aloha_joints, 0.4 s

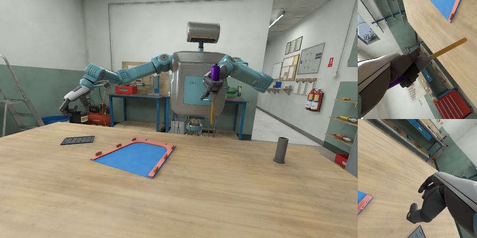R joints 43 60 -27 77 40 -66 40, 554 -568 174, 2 -1 -100, 82 -57 2, 21, tips 17 22 107, 17 72 107, 7 43 74. L joints 74 18 -66 90 20 -53 -29, 673 24 323, 89 24 -40, -23 97 6, 0, tips 64 -96 79, 21 -35 82, 5 -30 68. Torso joints 321. Base. Camera 1236 -108 353, -97 -1 -24, -3 100 4
[1.292, 0.320, -1.148, 1.567, 0.354, -0.920, -0.505, 0.00, 0.064, -0.096, 0.079, 0.021, -0.035, 0.082, 0.005, -0.030, 0.068, 0.750, 1.051, -0.463, 1.337, 0.703, -1.151, 0.690, 0.22, 0.017, 0.022, 0.107, 0.017, 0.072, 0.107, 0.007, 0.043, 0.074, 0.321, 0.000, 0.000, 0.000]

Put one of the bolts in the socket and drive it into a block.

[1.294, 0.320, -1.146, 1.567, 0.361, -0.923, -0.507, 0.00, 0.065, -0.095, 0.080, 0.021, -0.035, 0.074, 0.005, -0.034, 0.060, 0.749, 1.052, -0.463, 1.338, 0.703, -1.152, 0.691, 0.22, 0.016, 0.022, 0.107, 0.016, 0.072, 0.107, 0.007, 0.043, 0.074, 0.321, 0.002, -0.015, -0.043]
